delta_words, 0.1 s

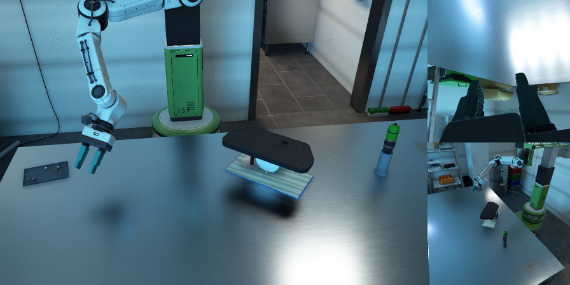R -403 738 978, -33 65 -68, 94 15 -31, 40. Base. Camera 844, 0 55 84, 100 0 0

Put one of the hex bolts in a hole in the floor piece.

R left 28 down 8 away 24 tipnear 3 cw 2 tipright 1 B500500500
